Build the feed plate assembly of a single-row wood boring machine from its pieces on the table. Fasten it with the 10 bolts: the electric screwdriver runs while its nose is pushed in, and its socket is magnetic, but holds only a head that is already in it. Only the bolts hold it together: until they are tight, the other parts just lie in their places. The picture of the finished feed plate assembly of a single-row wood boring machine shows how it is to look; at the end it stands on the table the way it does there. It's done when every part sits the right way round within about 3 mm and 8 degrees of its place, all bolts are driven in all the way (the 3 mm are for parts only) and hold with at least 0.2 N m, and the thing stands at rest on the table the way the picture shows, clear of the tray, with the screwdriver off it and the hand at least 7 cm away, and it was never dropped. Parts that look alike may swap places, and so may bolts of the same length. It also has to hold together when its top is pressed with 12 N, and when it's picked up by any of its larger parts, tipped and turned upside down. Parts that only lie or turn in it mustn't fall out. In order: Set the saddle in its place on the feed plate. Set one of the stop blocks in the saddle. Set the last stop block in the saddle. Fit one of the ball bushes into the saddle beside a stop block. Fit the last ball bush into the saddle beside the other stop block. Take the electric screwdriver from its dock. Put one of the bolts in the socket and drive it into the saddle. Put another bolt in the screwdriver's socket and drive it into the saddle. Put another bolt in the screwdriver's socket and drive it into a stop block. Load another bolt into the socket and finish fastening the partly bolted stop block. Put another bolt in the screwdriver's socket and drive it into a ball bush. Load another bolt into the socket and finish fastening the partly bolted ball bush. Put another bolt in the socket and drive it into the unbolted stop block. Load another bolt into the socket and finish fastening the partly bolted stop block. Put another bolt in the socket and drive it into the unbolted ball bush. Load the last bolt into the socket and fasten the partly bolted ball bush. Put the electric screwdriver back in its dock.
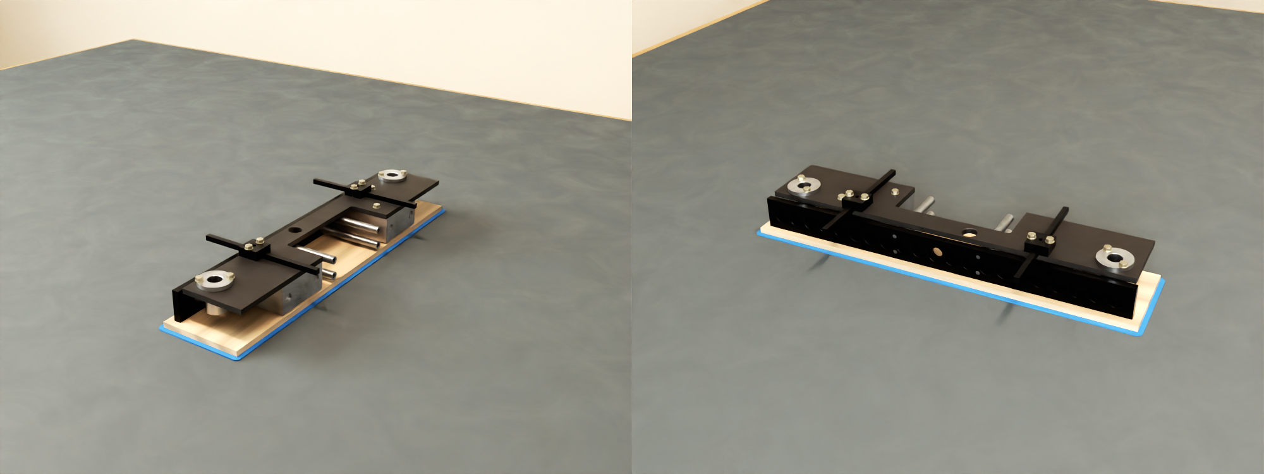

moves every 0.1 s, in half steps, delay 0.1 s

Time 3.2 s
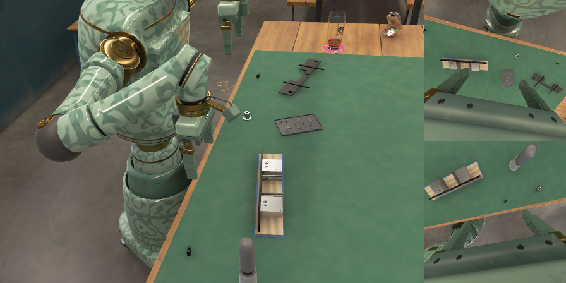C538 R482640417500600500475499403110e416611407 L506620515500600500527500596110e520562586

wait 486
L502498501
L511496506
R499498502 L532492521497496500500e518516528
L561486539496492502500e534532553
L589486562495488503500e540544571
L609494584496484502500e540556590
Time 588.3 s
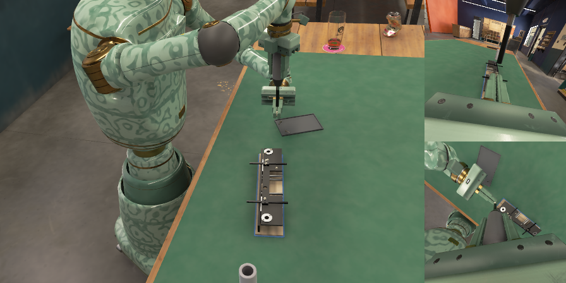C538 R537644511500600500571500429033e496588452 L536680510483507402401499517001e503668623

hold
hold
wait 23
R497506500
R496518499
R497518497
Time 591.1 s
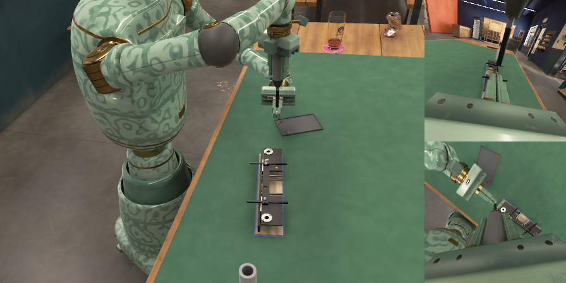C538 R536646510500600500571500429033e496590451 L536680510483507402401499517001e503668623

R498512499
R497506500
R497504500
R499502502
R499502502
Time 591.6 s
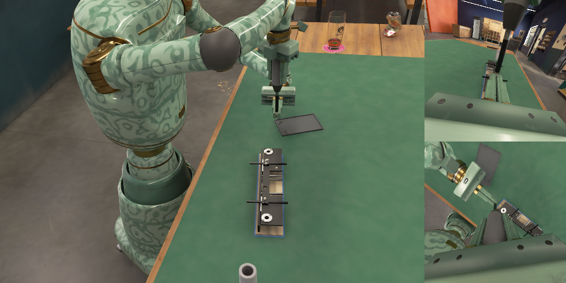C538 R536649510500600500571500429033e496591451 L536680510483507402401499517001e503668623

R499504502
R497508500
R498510499
R500510500 L498494499498500499500
R500508500
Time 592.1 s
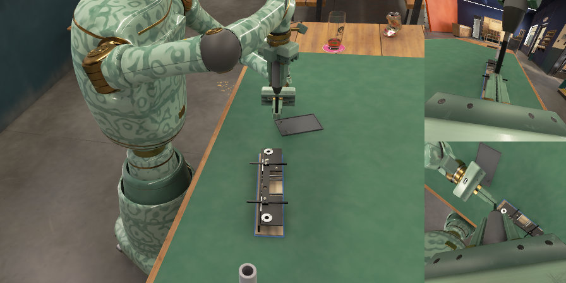C538 R536651510500600500571500429033e497592451 L536681510483508402401499517002e503668623

hold
hold
hold
R498500499 L500494500
R498496499
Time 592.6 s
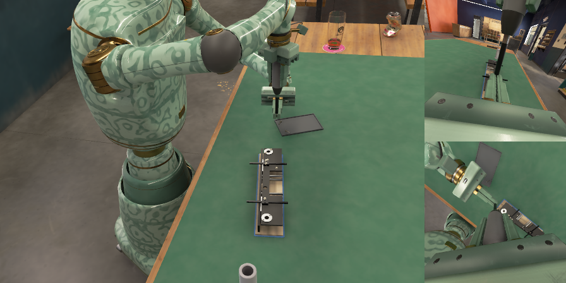C538 R536651510500600500571500430033e497593451 L536681510483507402401499517001e503668623

R498496499
R497496500
hold
hold
hold
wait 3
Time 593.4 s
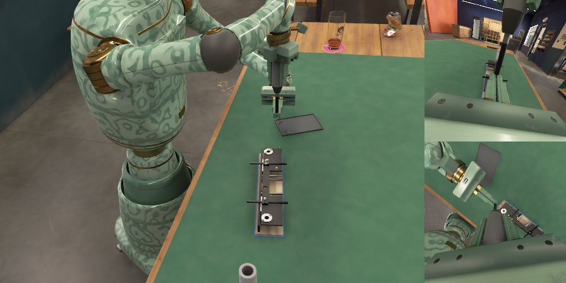C538 R536650510501600500571499429033e496592451 L536680510483507402401499517001e503668623

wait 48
L499500502500500500514
L499500502500500500510
hold
L498498499
R500494500
